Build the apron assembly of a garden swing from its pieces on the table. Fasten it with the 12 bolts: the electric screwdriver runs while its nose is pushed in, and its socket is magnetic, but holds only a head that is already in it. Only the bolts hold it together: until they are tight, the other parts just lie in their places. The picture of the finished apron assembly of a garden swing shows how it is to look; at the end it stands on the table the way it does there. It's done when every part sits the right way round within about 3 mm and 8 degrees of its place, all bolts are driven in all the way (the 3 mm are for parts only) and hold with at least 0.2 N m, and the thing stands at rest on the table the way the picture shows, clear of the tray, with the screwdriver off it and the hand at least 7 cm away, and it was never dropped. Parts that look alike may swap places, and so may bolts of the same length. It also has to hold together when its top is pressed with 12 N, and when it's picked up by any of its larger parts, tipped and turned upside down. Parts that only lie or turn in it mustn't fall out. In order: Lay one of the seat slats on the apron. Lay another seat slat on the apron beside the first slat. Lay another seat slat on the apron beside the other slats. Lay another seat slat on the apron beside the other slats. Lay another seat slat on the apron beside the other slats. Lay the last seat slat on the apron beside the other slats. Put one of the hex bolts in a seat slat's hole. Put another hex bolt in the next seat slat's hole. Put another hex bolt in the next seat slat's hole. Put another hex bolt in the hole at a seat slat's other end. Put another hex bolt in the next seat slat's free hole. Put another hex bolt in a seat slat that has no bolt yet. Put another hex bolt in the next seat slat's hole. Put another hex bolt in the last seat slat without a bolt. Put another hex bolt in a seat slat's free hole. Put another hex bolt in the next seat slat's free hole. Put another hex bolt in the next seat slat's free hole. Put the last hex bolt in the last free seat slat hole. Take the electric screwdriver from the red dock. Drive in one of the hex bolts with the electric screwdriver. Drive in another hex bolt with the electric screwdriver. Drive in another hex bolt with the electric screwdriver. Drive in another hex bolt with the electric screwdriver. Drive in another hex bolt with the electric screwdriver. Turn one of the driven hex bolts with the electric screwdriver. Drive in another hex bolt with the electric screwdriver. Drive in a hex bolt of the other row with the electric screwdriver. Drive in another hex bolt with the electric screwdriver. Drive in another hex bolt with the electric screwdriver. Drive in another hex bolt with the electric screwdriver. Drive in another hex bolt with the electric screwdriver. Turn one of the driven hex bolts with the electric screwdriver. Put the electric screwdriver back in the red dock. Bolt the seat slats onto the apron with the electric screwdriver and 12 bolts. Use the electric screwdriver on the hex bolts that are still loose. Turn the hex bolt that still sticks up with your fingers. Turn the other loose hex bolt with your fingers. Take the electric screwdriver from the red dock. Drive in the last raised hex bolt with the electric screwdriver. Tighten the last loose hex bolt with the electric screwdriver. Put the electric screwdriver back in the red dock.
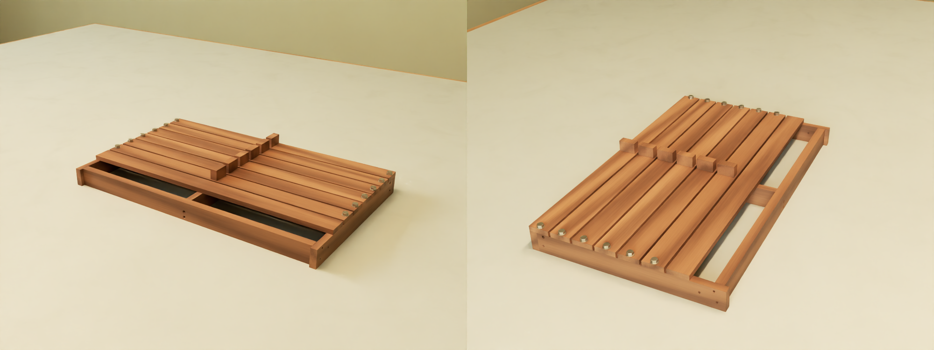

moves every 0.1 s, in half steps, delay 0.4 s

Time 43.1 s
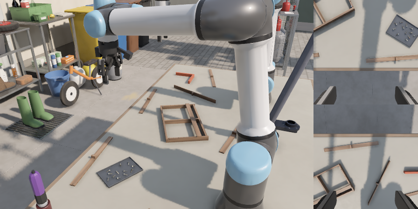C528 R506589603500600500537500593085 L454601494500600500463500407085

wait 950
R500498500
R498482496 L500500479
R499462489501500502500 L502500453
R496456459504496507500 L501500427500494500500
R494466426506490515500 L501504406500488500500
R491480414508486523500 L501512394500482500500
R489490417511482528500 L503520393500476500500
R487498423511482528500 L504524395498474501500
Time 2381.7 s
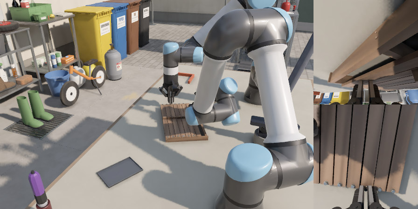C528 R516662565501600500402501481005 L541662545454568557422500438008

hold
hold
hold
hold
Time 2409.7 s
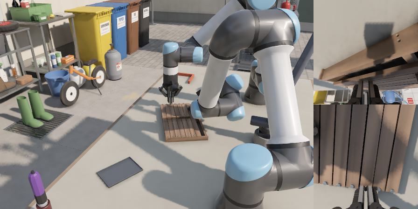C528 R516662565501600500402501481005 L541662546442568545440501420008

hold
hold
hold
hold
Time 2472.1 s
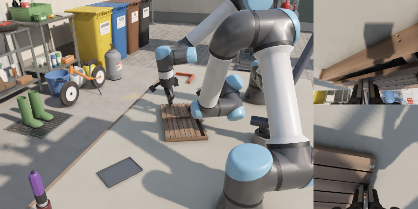C528 R515663564514598513479490597005 L541662546441568544440501420008

R504504503506538503500
R504504503506538503500
R504504503506536503500
R504504503504536503500
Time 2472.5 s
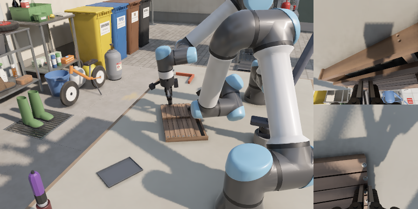C528 R515663564513598513507486599005 L541662546441568544440501420008

R504504503504538503500
R504504503506538503500
R504504503506536503500
R504504503506536503500
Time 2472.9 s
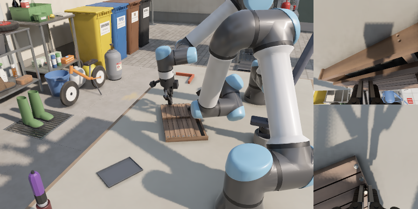C528 R515663564513598513534483593005 L541662546441568544440501420008

R504504503504532503500
R504504503503518501500
hold
R504504503502502499500
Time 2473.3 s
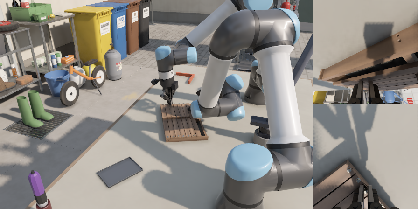C528 R515663564513598513558482579005 L541662546441568544440501420008

hold
hold
hold
hold
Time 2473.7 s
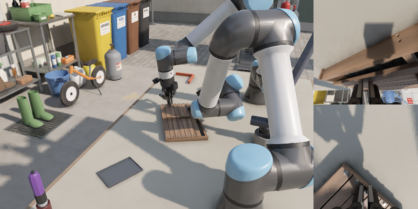C528 R515663564513598513565482574005 L541662546441568544440501420008

hold
hold
hold
hold
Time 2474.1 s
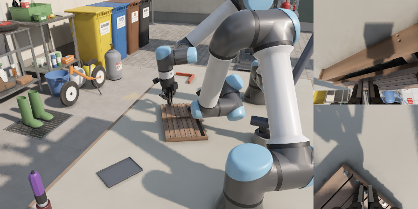C528 R515663564513598513565482574005 L541662546441568544440501420008

hold
hold
hold
hold
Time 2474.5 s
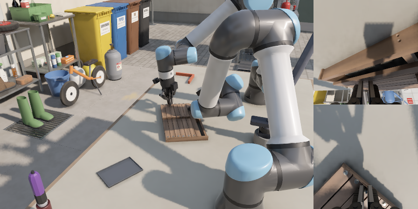C528 R515663564513598513565482574005 L541662546441568544440501420008

hold
hold
hold
hold
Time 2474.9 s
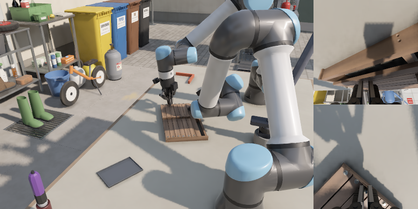C528 R515663564513598513565482574005 L541662546441568544440501420008

hold
hold
hold
hold
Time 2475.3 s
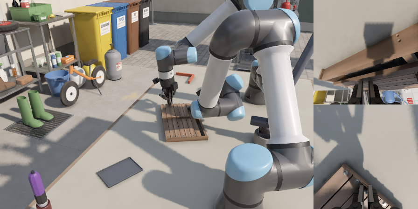C528 R515663564513598513565482574005 L541662546441568544440501420008

hold
hold
hold
hold
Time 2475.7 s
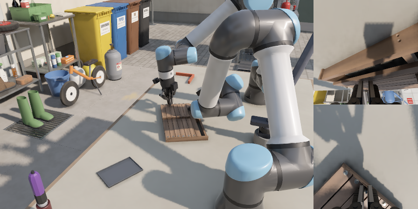C528 R515663564513598513565482574005 L541662546441568544440501420008

hold
hold
hold
hold
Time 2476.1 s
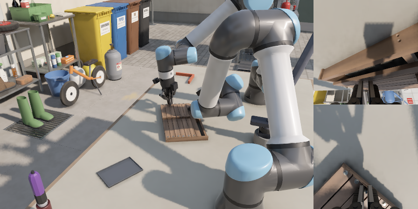C528 R515663564513598513565482574005 L541662546441568544440501420008

hold
hold
hold
hold
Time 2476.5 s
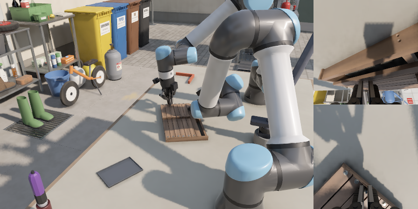C528 R515663564513598513565482574005 L541662546441568544440501420008

hold
hold
hold
hold
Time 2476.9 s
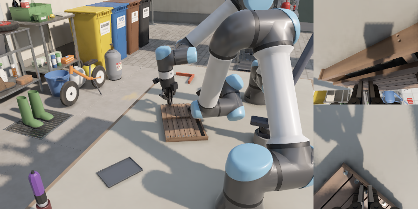C528 R515663564513598513565482574005 L541662546441568544440501420008

hold
hold
hold
hold
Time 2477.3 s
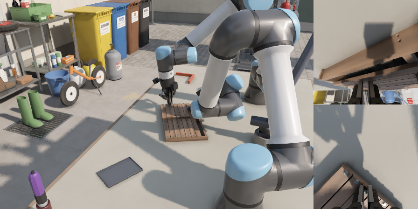C528 R515663564513598513565482574005 L541662546441568544440501420008

hold
hold
hold
hold
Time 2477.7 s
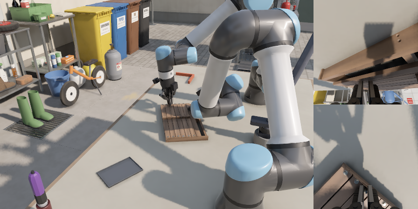C528 R515663564513598513565482574005 L541662546441568544440501420008

hold
hold
hold
hold
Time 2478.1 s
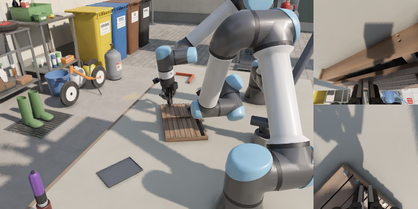C528 R515663564513598513565482574005 L541662546441568544440501420008

hold
hold
hold
hold
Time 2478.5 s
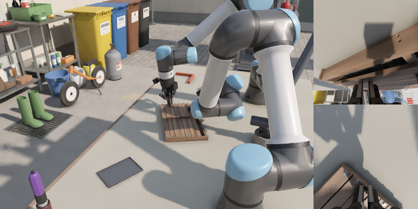C528 R515663564513598513565482574005 L541662546441568544440501420008

hold
hold
hold
hold
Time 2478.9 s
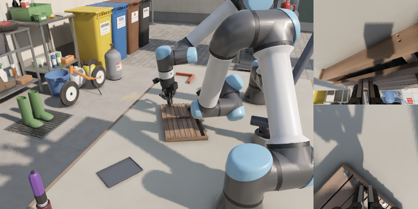C528 R515663564513598513565482574005 L541662546441568544440501420008

hold
hold
hold
hold
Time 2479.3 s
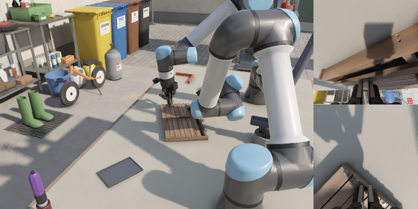C528 R515663564513598513565482574005 L541662546441568544440501420008

hold
hold
hold
hold
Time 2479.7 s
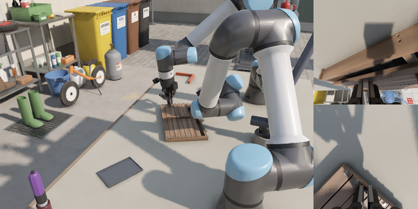C528 R515663564513598513565482574005 L541662546441568544440501420008

hold
hold
R503504501
R502504499
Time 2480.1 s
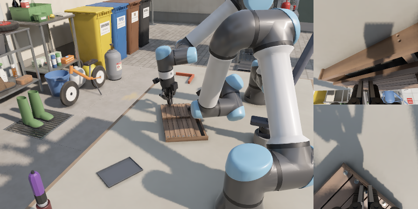C528 R515663564513598513565482574005 L541662546441568544440501420008

R501504497
hold
hold
hold
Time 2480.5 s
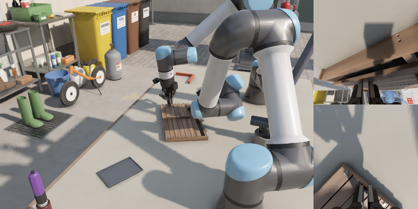C528 R515663564513598513565481574005 L541662546441568544440501420008

hold
hold
hold
hold
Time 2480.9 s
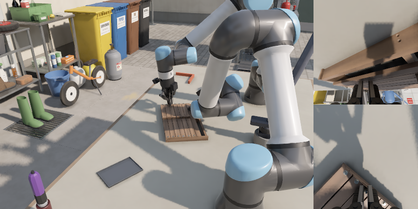C528 R515663564514598514565481574005 L541662546441568544440501420008

hold
hold
hold
hold
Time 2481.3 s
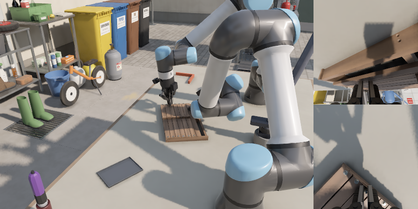C528 R515663564514598514565481574005 L541662546441568544440501420008

hold
hold
R501502497
hold
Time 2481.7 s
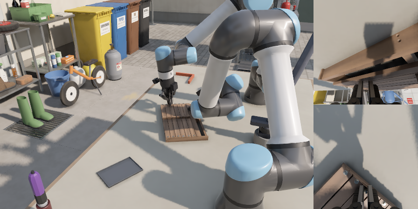C528 R515663564514598514565481574005 L541662546441568544440501420008

hold
R501500497
hold
hold
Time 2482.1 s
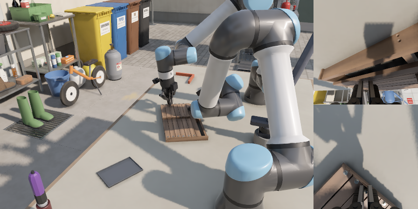C528 R515663564514598514565481574005 L541662546441568544440501420008

hold
hold
hold
hold
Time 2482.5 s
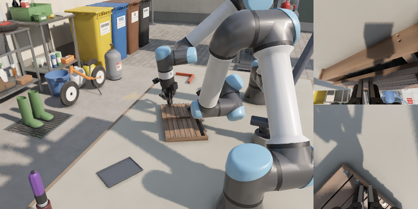C528 R515663564514598514565481574005 L541662546441568544440501420008

hold
hold
hold
hold
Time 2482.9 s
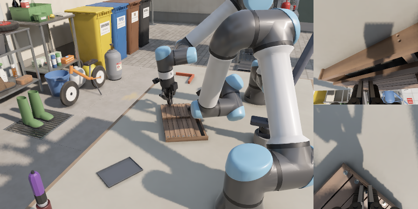C528 R515663564514598514565481574005 L541662546441568544440501420008

hold
hold
hold
hold
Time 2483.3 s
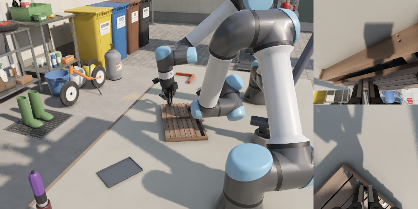C528 R515663564514598514565481574005 L541662546441568544440501420008

hold
hold
hold
hold
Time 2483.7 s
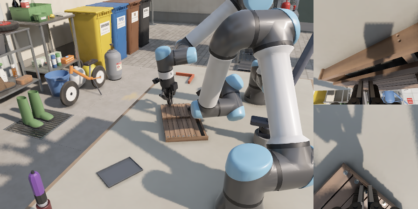C528 R515663564514598514565481574005 L541662546441568544440501420008

hold
hold
hold
hold
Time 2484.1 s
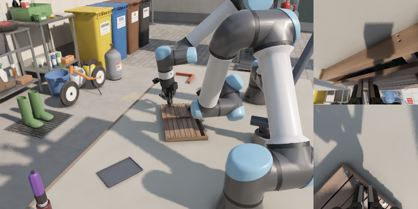C528 R515663564514598514565481574005 L541662546441568544440501420008

hold
hold
hold
hold
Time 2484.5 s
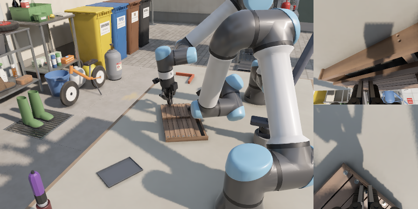C528 R515663563514598514565481574005 L541662546441568544440501420008

hold
hold
hold
hold
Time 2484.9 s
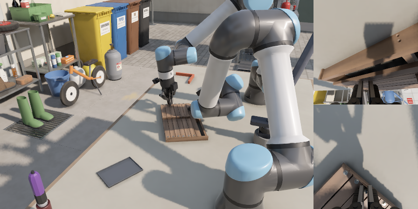C528 R515663563514598514565481574005 L541662546441568544440501420008

hold
hold
hold
hold
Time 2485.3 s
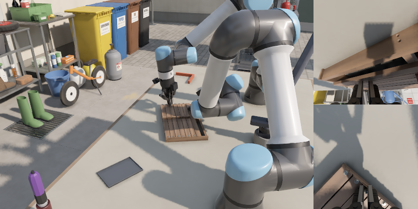C528 R515663563514598514565481574005 L541662546441568544440501420008

hold
hold
hold
hold
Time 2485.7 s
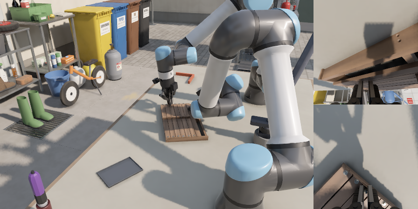C528 R515663563514598514565481574005 L541662546441568544440501420008

hold
hold
hold
hold
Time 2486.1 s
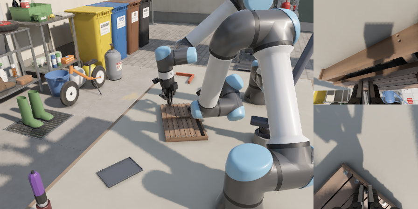C528 R515663563514598514565481574005 L541662546441568544440501420008

hold
hold
hold
hold
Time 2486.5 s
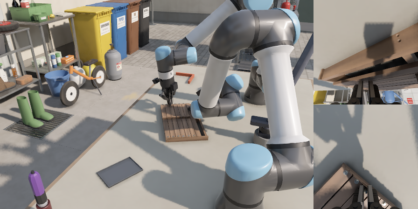C528 R515663563514598514565481574005 L541662546441568544440501420008

hold
hold
hold
hold
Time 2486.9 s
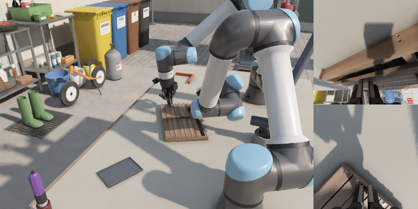C528 R515663563514598514565481574005 L541662546441568544440501420008

hold
hold
hold
hold
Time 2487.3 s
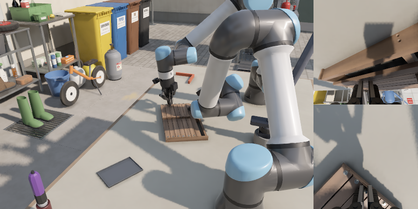C528 R515663563514598514565481574005 L541662546441568544440501420008

hold
hold
hold
hold
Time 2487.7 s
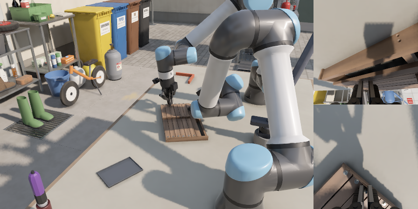C528 R515663563514598514565481574005 L541662546441568544440501420008

hold
hold
hold
hold
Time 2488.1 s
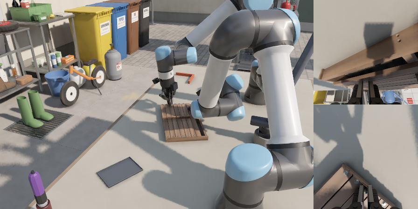C528 R515663563514598514565481574005 L541662546441568544440501420008

hold
hold
hold
hold
